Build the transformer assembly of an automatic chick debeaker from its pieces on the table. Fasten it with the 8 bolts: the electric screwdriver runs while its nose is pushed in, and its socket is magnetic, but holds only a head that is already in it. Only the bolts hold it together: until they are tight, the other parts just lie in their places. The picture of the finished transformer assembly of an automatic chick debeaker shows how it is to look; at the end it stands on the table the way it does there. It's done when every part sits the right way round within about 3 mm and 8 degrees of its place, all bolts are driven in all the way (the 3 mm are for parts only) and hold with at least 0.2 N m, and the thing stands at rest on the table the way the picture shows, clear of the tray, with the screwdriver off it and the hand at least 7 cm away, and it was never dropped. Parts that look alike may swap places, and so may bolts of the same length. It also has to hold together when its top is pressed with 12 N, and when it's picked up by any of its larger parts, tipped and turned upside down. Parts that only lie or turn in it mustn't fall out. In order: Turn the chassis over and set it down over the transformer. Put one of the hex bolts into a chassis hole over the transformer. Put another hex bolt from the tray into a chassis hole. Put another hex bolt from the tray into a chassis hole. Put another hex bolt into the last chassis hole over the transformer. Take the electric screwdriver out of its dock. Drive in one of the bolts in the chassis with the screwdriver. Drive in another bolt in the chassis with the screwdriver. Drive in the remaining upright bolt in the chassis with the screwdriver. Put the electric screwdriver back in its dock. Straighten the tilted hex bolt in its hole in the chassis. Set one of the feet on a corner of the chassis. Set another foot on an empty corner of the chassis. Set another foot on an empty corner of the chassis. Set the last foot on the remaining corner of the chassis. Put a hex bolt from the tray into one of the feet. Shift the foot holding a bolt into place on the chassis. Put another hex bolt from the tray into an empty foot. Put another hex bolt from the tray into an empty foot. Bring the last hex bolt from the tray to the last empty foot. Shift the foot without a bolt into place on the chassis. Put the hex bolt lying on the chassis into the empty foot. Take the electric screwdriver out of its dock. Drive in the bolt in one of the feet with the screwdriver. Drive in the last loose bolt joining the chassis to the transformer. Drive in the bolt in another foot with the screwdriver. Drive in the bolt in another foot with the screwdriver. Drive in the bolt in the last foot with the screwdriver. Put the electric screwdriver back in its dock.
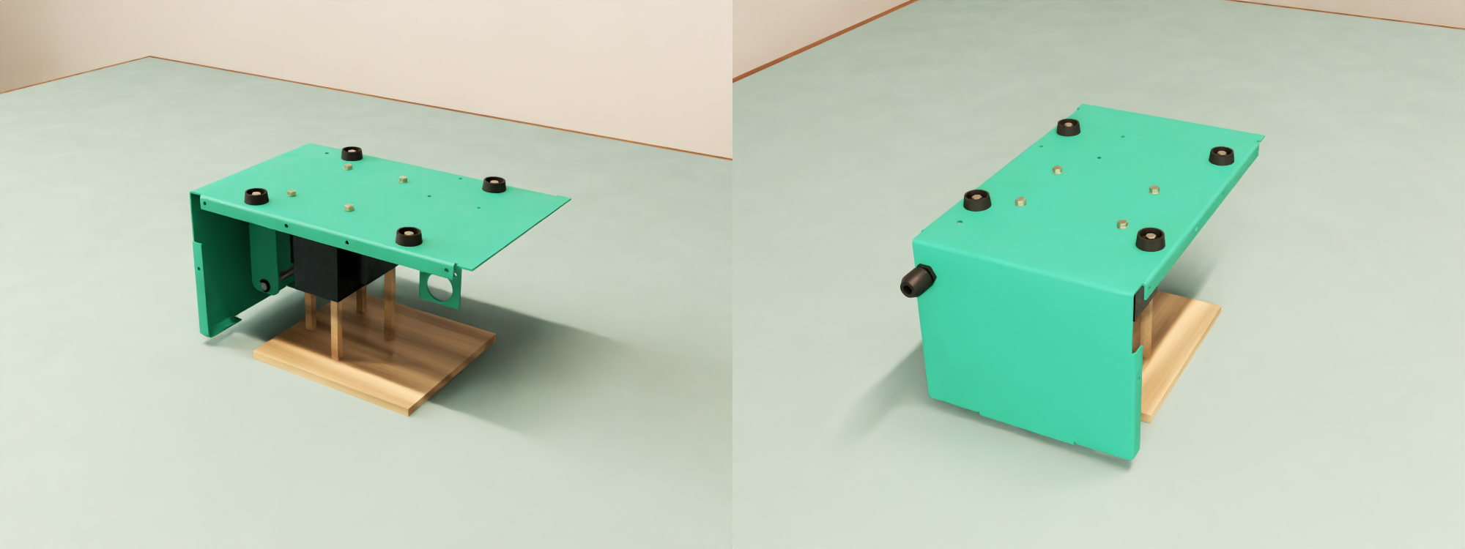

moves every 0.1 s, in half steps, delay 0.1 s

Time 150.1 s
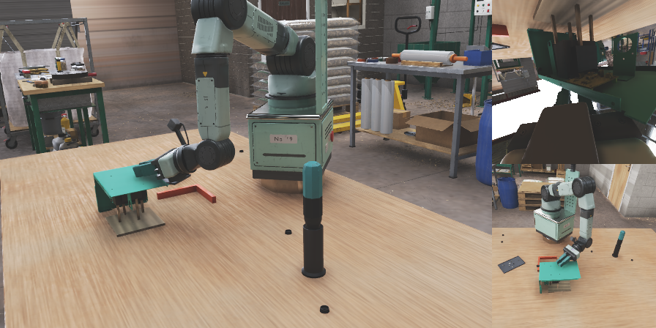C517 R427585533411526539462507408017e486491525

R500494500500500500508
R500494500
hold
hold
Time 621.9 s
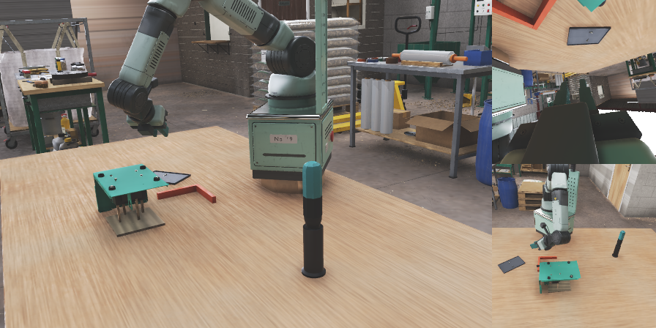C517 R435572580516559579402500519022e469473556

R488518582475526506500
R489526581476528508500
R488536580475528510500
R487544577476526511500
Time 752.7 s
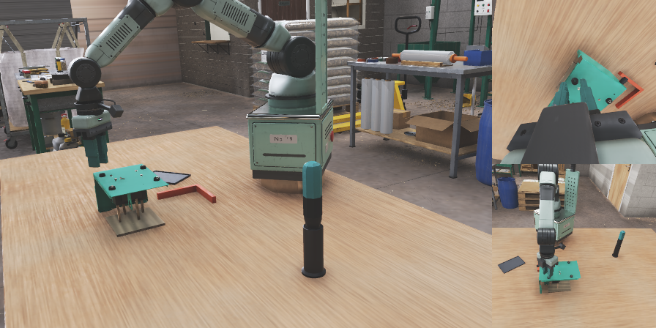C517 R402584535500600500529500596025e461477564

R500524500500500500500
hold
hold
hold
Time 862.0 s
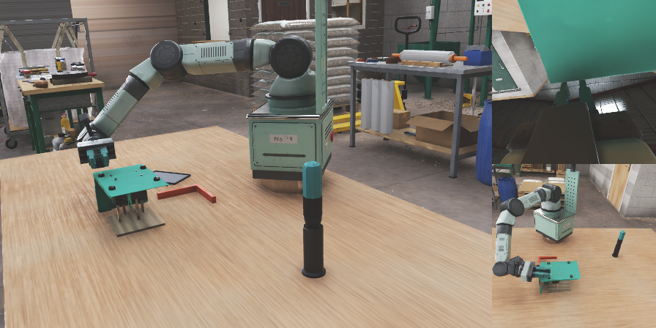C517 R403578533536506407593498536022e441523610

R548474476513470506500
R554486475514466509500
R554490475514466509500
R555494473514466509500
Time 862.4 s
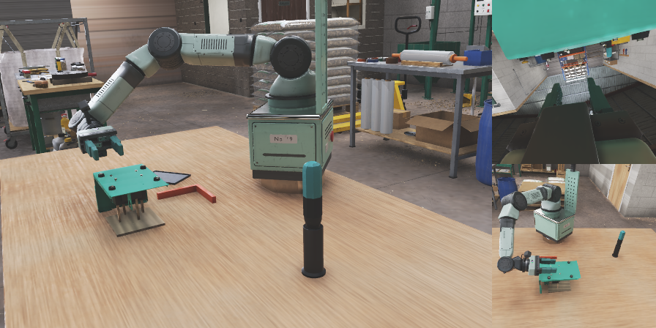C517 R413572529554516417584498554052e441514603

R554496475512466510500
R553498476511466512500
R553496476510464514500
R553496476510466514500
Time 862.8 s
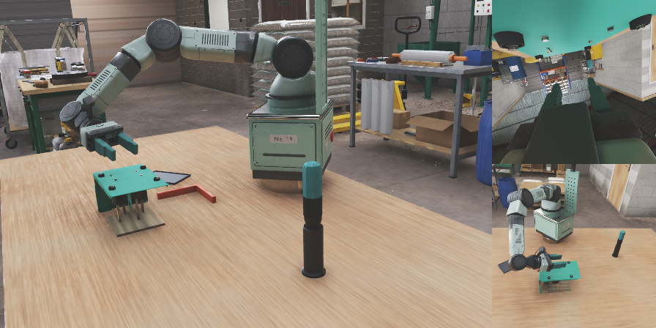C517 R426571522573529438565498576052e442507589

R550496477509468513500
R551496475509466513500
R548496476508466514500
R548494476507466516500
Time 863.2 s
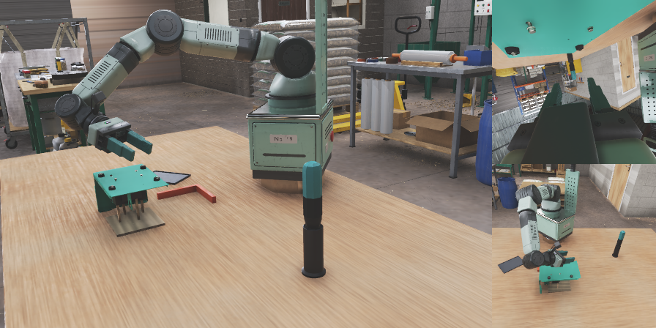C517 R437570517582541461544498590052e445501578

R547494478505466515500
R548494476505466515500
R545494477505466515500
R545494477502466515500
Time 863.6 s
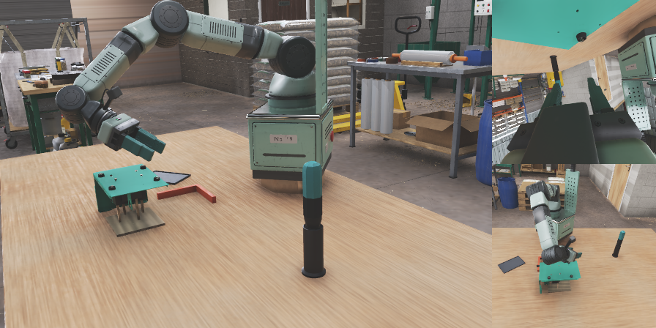C517 R447569513584550481523498597052e449497570

R545494477499466516500
R547492475499466516500
R544492476499466516500
R544494476499468516500
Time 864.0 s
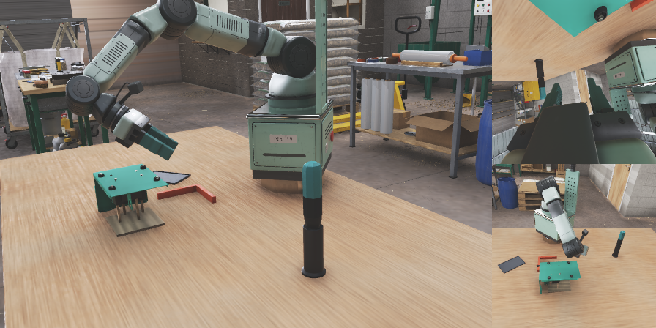C517 R458567507578562506494499600052e457490557

R542492475498468515500
R543490473497466517500
R542492475495466516500
R543492473495466516500
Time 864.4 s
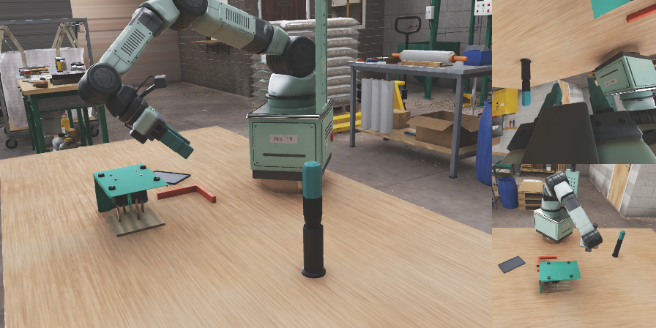C517 R466566502569570521472499596052e463486551

R541490472493466515500
R543490473491466514500
R541490472491466514500
R539490472491468514500
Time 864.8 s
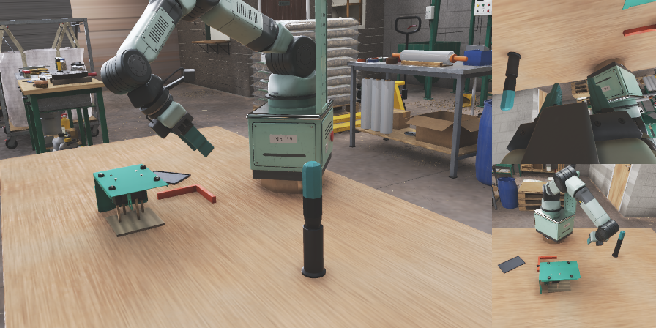C517 R476564496553578533448499585052e472481544

R541488472490468512500
R543488470488466511500
R541488469488466511500
R541488469489468510500
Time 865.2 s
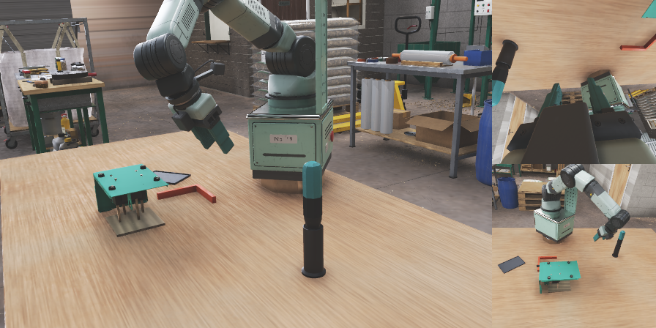C517 R485562490536585538428499570052e480476539

R542488467487468509500
R542486467486466508500
R542486467486466508500
R544486468486466508500
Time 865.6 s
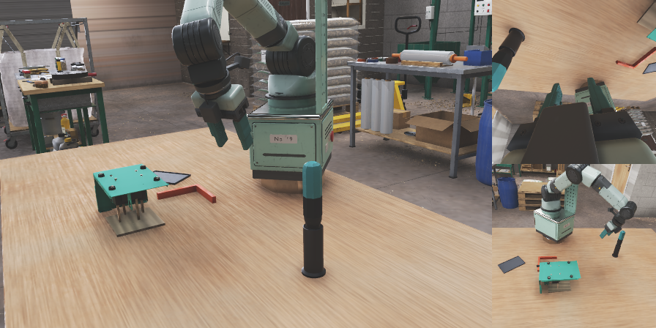C517 R494559483520591537413500549052e489473535

R545486467484468507500
R543486466485468505500
R543486466485466502500
R544484464485466502500
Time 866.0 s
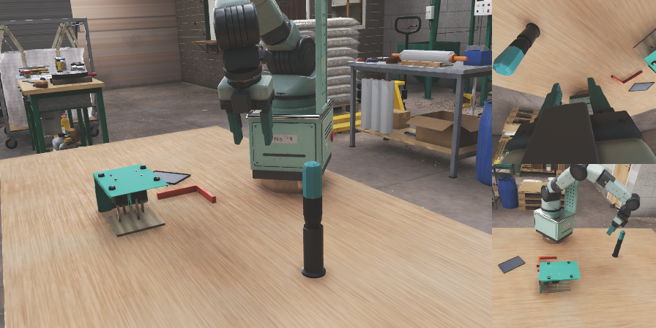C517 R503556475507595530403499526052e496469533

R543484466485468502500
R546484465483466501500
R546486465484466499500
R546486465484468499500
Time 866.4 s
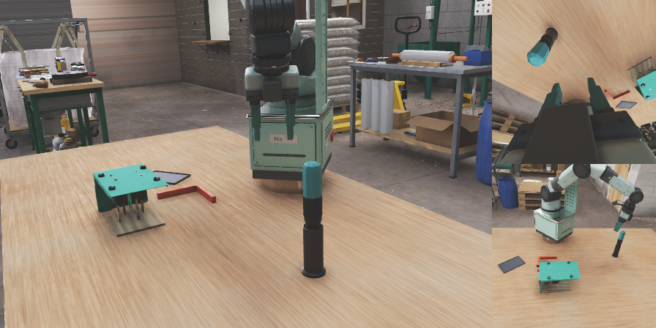C517 R513553468500598519400500500052e501467532

R548490464483468497500
R548496464483466497500
R546504465484468495500
R533526474489476495500
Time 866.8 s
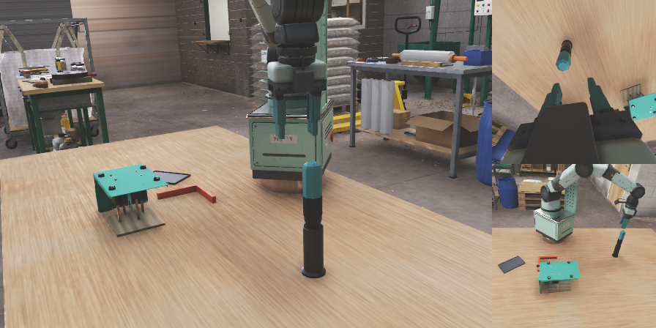C517 R523550460498600506403500475052e505467531

R520544487494486498500
R510544495
R504532498498498499500
R500516500
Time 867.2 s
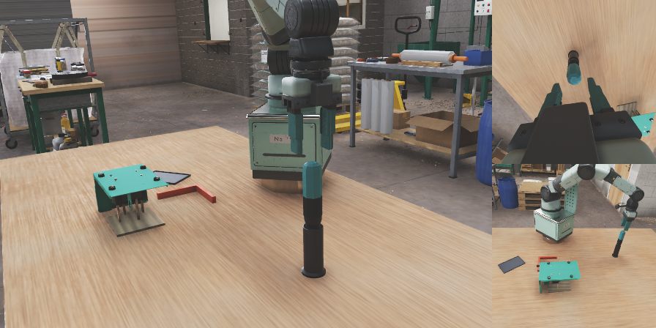C517 R529558456500600501407500463052e506470528

hold
hold
hold
Re529484502
hold
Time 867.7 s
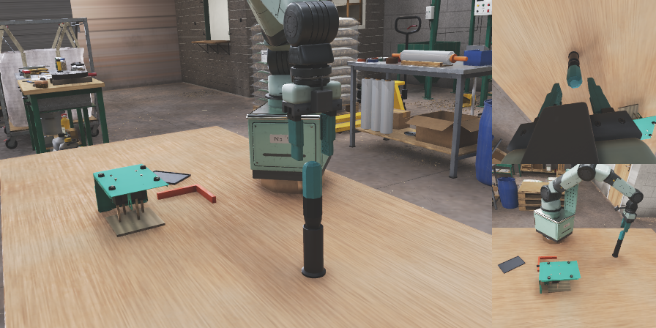C517 R529560456500600501407500463052e505471528

hold
hold
hold
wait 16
R500504500
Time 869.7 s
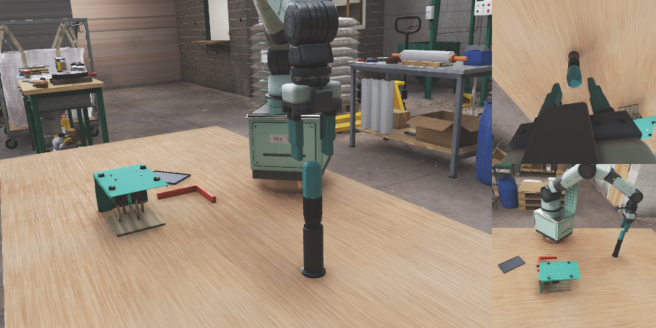C517 R529560456500600501407500463052e509469528

R500512500
R500524500
R500542500
R500554500
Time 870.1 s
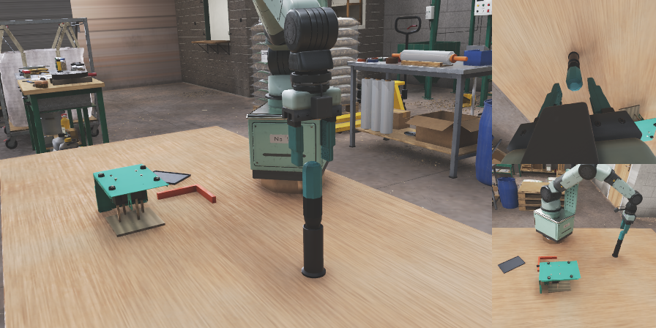C517 R528563456500600501407500463052e509470527

R500560500
R500554500
R500544500
R500532500
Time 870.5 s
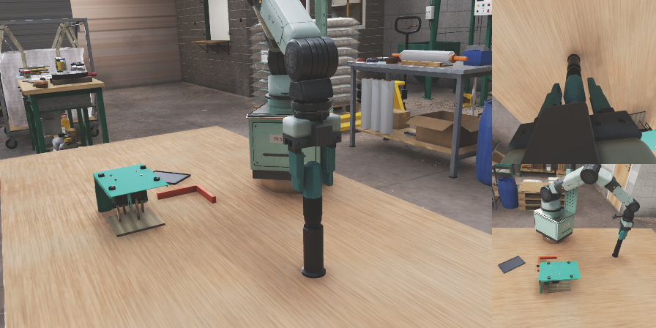C517 R528577456500600501407500463052e509476523

R500524500
R500516500500498500460
R500508500500498500460
R500502500500500500460
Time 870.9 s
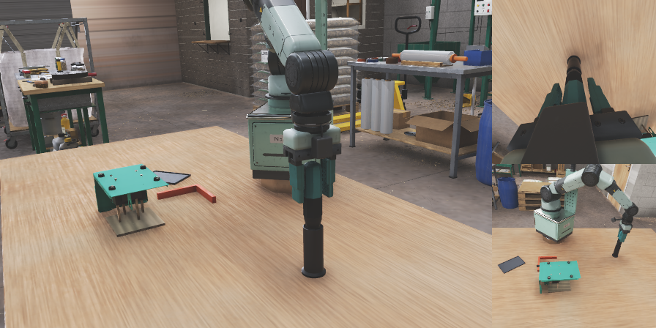C517 R529580456500600501408501462045e509478522

R500500500500500500460
R500500500500500500490
R500500500500500500490
R500500500500500500490
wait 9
Re512494500
hold
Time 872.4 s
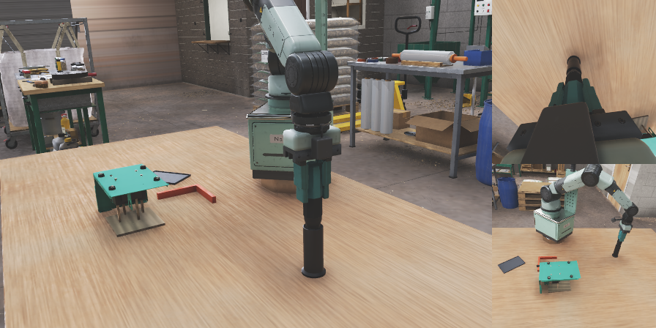C517 R528580456500600501408501462034e510478522

hold
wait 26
R500498500
R500490500
R500478500
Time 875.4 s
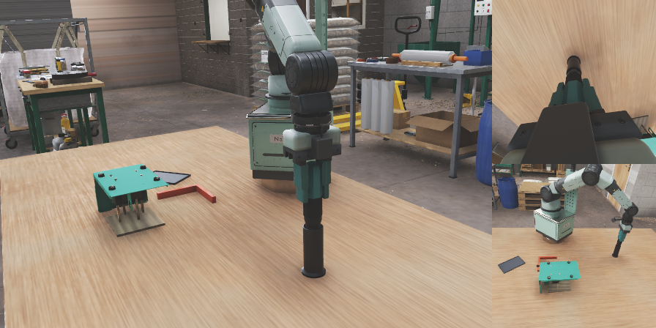C517 R528580456500600501408500462034e510477522

R500466500
R500452500
R500440500
R499428497
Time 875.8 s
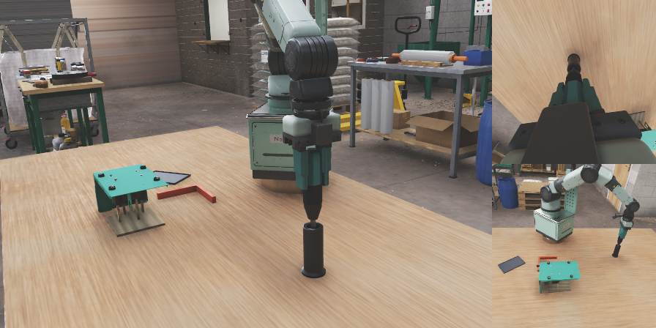C517 R528572456500600501408500462034e510474524

R501422498
R497422501
R483426508500504500500
R463432517500510500500
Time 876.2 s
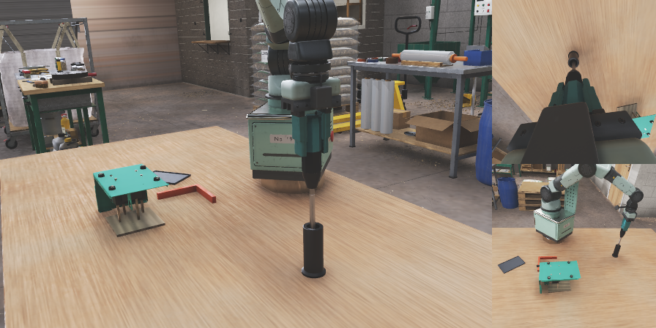C517 R528556456500600501407501462034e511467529

R436456531500516500500
R416478539500520500500
R407490543500522500500
R406492545500522500500
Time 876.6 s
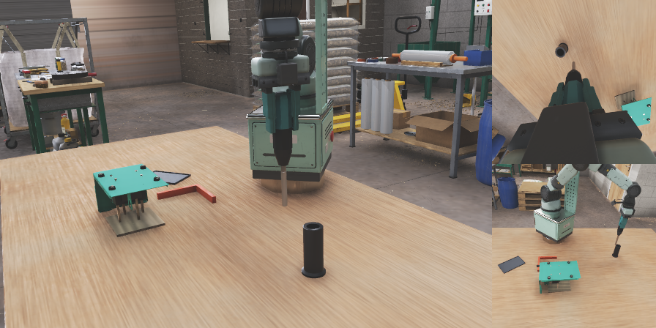C517 R510548464500600500403500477034e504459540

R405492546500522500500
R403492545500524500500
R403490545500524500500
R406488545502522501500
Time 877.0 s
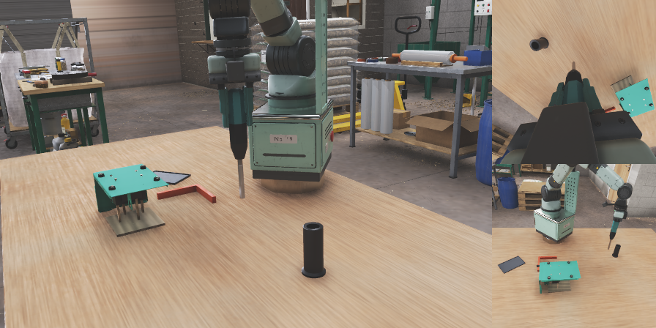C517 R489547474501600500400501494034e497455549

R407486543502522501500
R406486545500524500500
R408484544500522500500
R407482543500522500500
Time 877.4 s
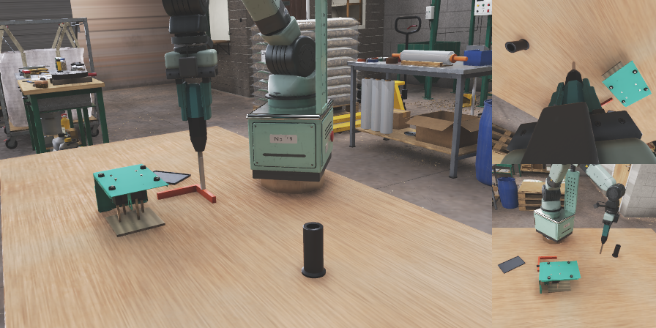C517 R469544484501600500401501511034e492453556

R406480545500524500500
R407480546500522500500
R407478543500522500500
R407478543500522500500
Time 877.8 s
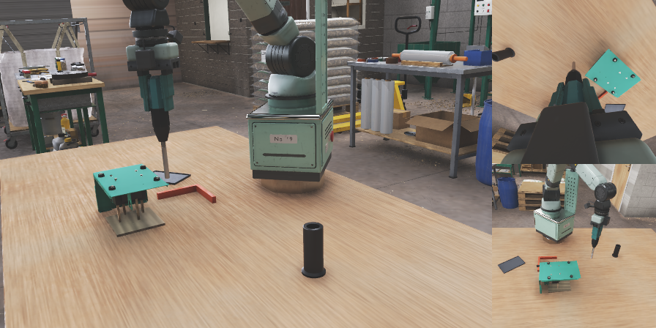C517 R448540494501600500404501528034e486454561

R408476544502522501500
R408476544502522501500
R407478543499522502500
R410488542499522502500
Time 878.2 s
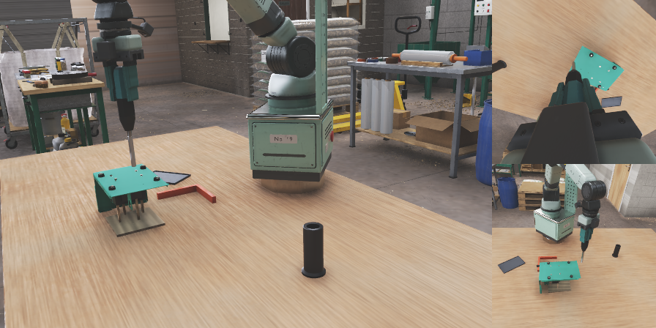C517 R428535503501600500410501544034e479458564

R433510531500516500500
R456530522500510500500
R479532511500506500500
R493524503
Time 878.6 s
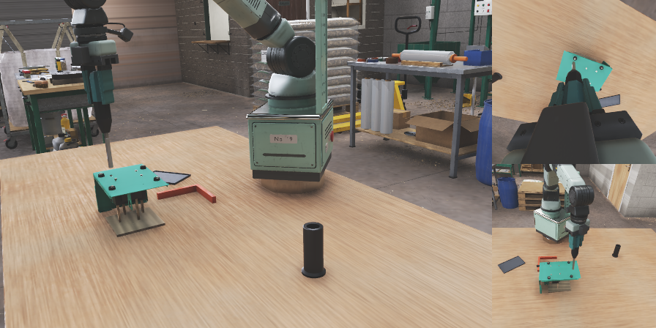C517 R417539509501600500415501552034e474462565

R501512498
hold
hold
hold
hold
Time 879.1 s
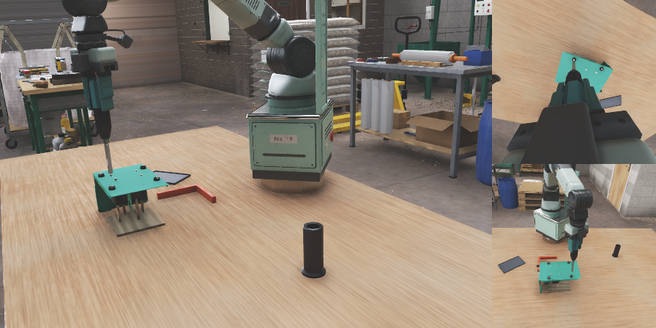C517 R417542508501600500415501552034e473463564

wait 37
R500498500
R500506500
R499514502498500499500
R497516501
R497514501
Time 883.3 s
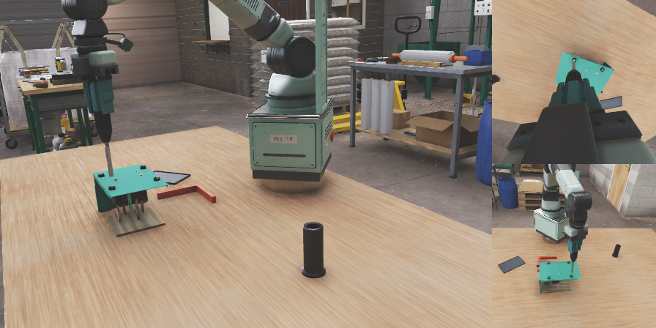C517 R417544509502600499415502552034e472463564

R500516500
R499514502
R499512502
R500508500
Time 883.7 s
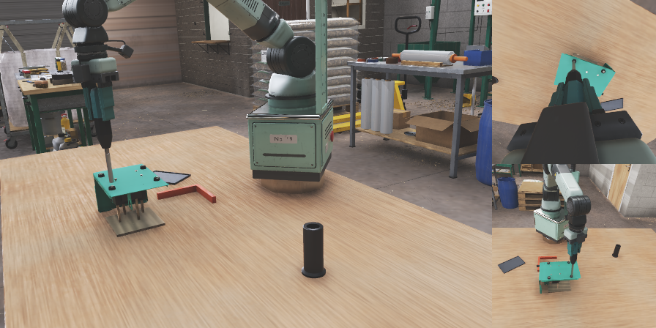C517 R417548509501600499415502552034e471464564

R500504500
hold
hold
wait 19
R499498502498500499500
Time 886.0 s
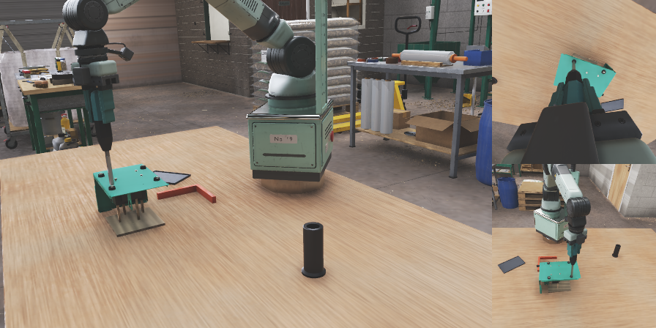C517 R417549509502600499415502552034e471465564

hold
R500500500
R500502500
hold
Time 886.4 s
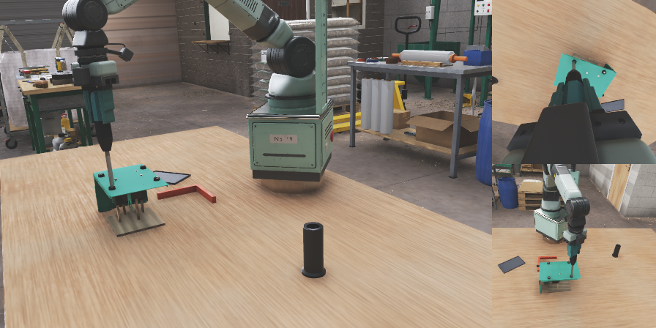C517 R417549509502600499415503552034e471465564

R500500500
R500500500
R500500500
hold
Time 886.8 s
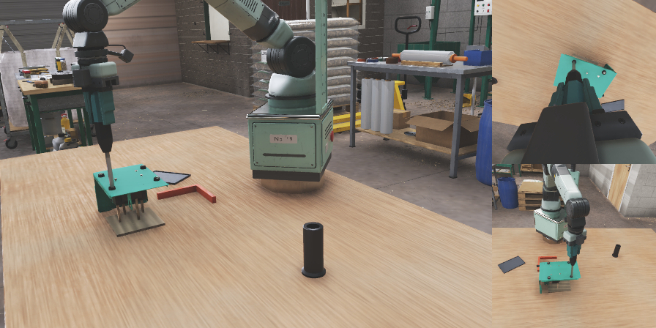C517 R417550509502600499415502552034e470465564

hold
R500498500
hold
hold
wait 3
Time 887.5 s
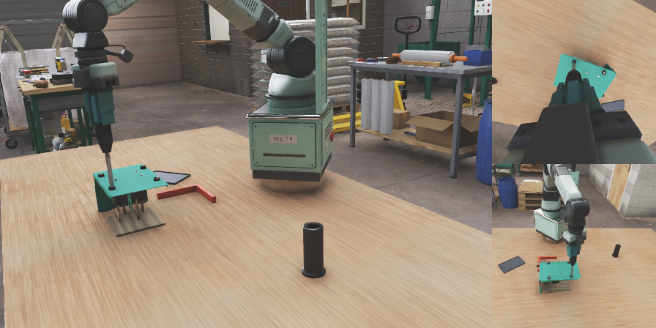C517 R416550509502600499415502552034e470465564

hold
hold
hold
hold
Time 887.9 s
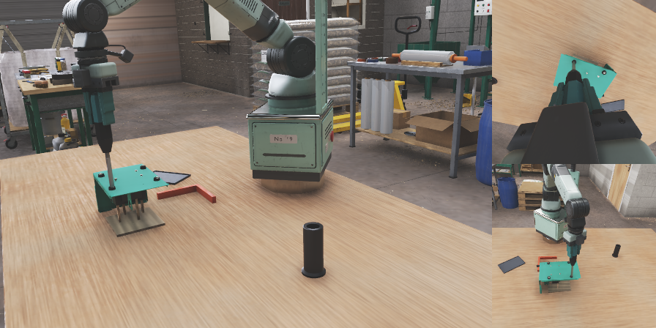C517 R416550509502600499415502552034e470465564

hold
hold
hold
hold
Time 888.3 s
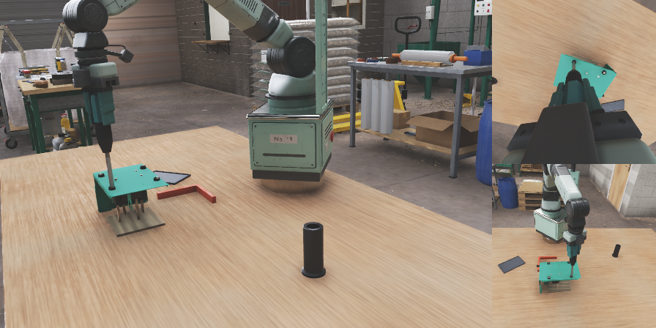C517 R416550509502600499415502552034e470465564

hold
hold
hold
hold
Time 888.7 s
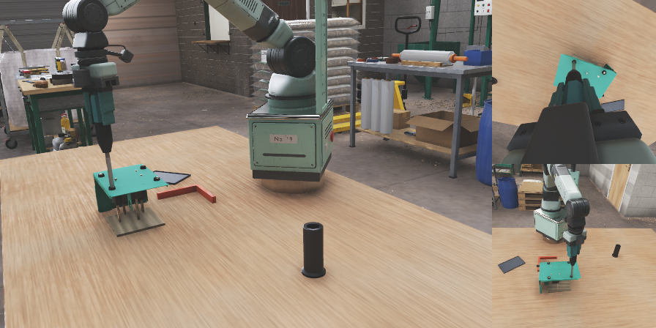C517 R416550509502600499415502552034e470465564

hold
hold
hold
hold
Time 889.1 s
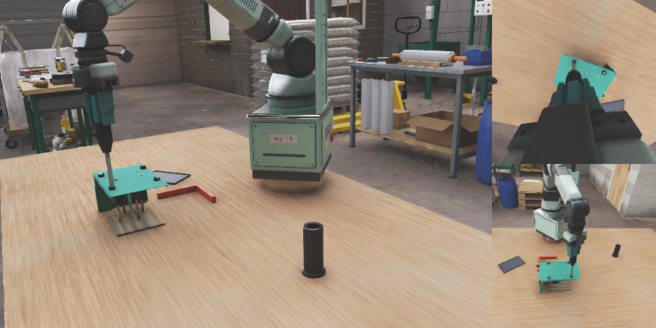C517 R416550509502600499415502552034e470465564

hold
R500500500
hold
hold
